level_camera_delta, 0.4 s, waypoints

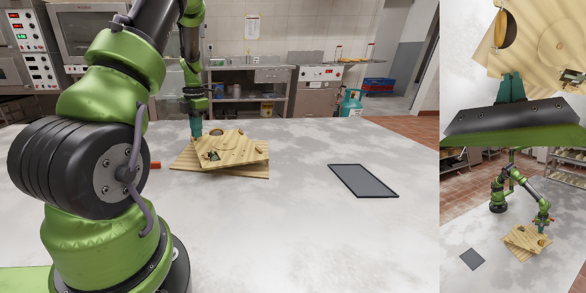R -83 254 651, 0 100 0, 63 0 -78, 6. Camera 314, -1 43 90, 100 1 0

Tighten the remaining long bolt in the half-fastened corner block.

R501501498500554500501
